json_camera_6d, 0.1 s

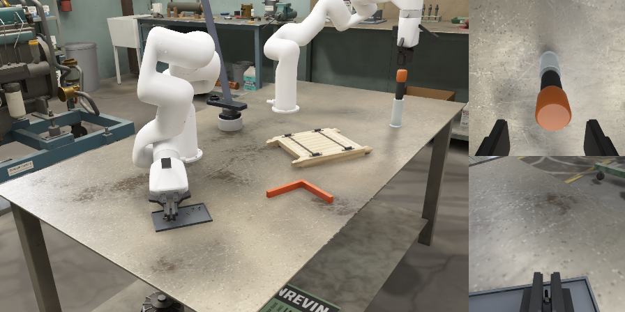R -163 140 1109, 16 75 -64, -99 9 -14, 6. L 648 -371 1636, 3 92 39, -64 32 -70, 62. Camera 596, -3 -92 -39
{"right": {"position": [-0.163, 0.140, 1.109], "rotation": [0.042, -0.653, -0.756, -0.986, 0.093, -0.135], "gripper": 0.006}, "left": {"position": [0.648, -0.371, 1.636], "rotation": [0.769, 0.227, -0.598, -0.639, 0.320, -0.700], "gripper": 0.062}}

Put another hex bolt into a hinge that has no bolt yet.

{"right": {"position": [-0.150, 0.113, 1.113], "rotation": [0.092, -0.548, -0.831, -0.979, 0.105, -0.178], "gripper": 0.005}, "left": {"position": [0.648, -0.371, 1.636], "rotation": [0.769, 0.227, -0.598, -0.639, 0.320, -0.700], "gripper": 0.062}}
